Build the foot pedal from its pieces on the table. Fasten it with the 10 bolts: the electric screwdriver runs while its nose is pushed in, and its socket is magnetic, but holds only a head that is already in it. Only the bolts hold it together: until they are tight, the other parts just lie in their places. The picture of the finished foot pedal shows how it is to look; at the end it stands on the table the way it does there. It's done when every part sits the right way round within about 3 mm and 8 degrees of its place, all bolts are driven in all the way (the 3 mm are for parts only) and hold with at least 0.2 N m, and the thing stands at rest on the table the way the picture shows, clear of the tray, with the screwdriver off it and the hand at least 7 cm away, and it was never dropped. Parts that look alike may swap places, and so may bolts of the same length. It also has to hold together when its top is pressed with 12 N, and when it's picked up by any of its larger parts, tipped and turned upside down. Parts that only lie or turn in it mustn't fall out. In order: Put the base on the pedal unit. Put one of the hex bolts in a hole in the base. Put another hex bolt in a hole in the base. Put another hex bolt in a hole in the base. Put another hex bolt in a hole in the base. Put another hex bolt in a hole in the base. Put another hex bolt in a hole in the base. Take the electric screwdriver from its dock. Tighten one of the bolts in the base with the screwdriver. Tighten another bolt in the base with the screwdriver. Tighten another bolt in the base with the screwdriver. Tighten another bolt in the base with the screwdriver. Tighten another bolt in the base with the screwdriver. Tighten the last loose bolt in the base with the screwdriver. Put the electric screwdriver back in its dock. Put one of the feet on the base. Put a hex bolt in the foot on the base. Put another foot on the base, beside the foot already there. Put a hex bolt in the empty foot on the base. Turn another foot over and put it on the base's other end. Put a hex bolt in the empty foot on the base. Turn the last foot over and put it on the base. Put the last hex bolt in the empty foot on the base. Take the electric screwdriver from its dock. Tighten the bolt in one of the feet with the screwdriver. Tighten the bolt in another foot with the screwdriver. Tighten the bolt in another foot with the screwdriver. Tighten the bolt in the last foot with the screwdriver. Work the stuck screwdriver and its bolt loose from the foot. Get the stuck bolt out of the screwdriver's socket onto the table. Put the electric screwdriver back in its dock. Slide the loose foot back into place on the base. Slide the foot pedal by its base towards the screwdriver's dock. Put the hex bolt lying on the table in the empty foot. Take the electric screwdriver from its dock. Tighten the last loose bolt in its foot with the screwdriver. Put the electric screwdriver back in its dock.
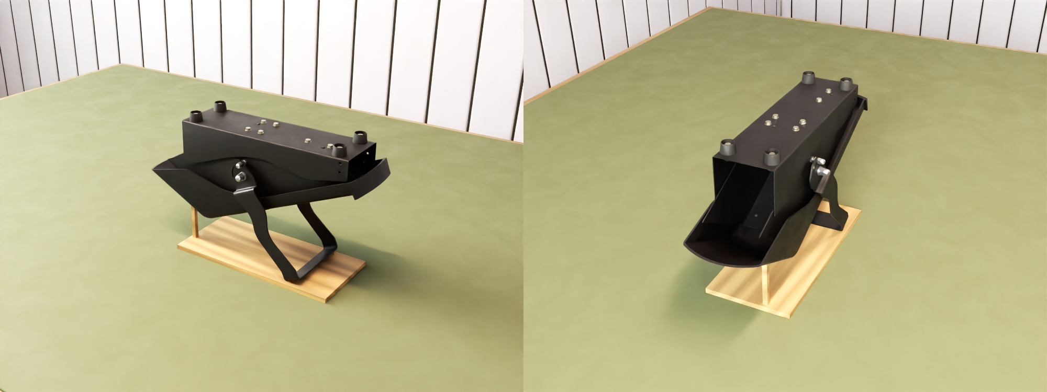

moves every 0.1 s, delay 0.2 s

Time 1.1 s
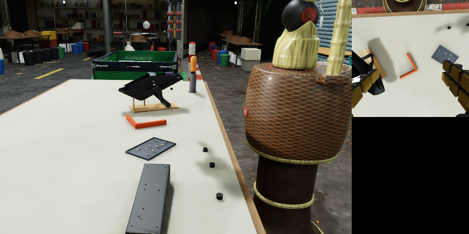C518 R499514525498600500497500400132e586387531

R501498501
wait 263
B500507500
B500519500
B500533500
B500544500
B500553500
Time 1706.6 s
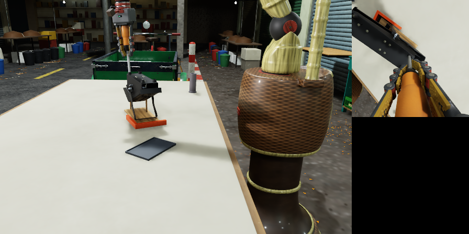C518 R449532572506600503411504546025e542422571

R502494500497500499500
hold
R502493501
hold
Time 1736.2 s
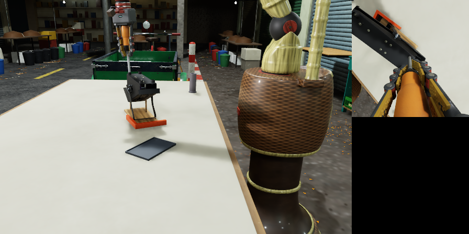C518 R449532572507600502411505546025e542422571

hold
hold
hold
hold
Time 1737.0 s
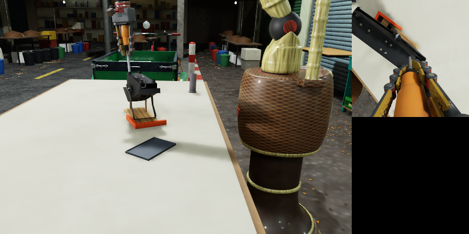C518 R449532572508600501411507546025e541423571

hold
hold
hold
hold
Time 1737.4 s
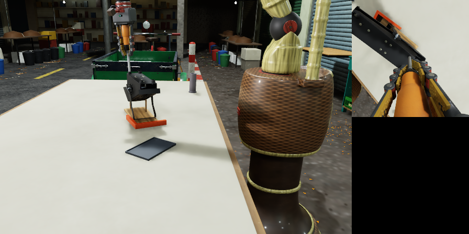C518 R449532572507600502411505546025e542422571

hold
hold
hold
hold
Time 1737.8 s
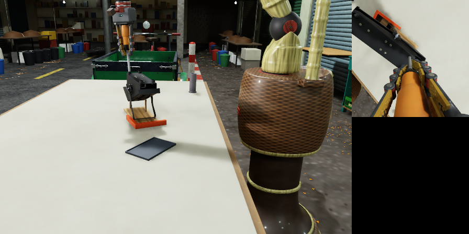C518 R449532572506600503411504546025e542422571

hold
hold
hold
hold
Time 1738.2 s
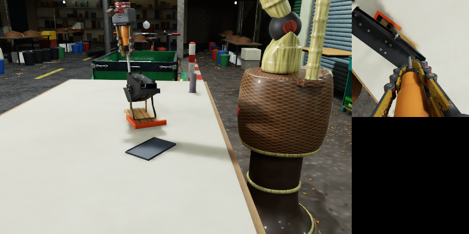C518 R449532572507600502411505546025e542422571

hold
hold
hold
hold
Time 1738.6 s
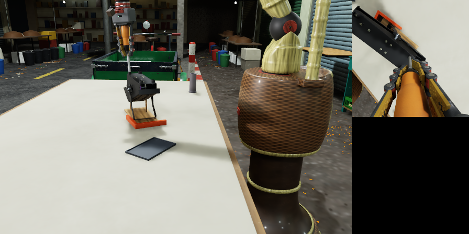C518 R449532572507600502411505546025e542422571

hold
hold
hold
hold
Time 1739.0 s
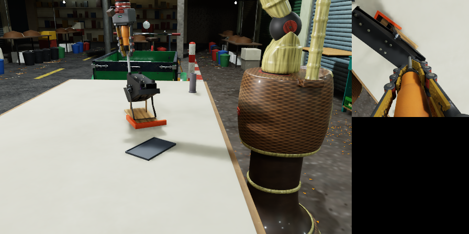C518 R449532572507600502411505546025e542422571

hold
hold
hold
hold
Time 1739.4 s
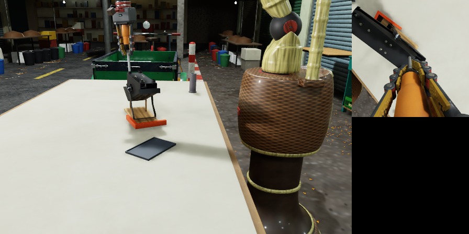C518 R449532572507600502411505546025e542422571

hold
hold
hold
hold
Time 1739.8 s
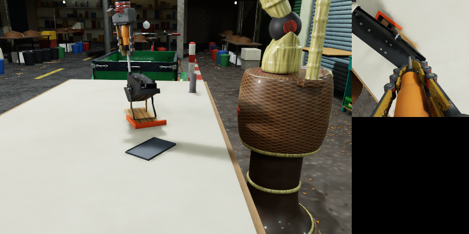C518 R449532572507600502411505546025e542422571

hold
hold
hold
hold
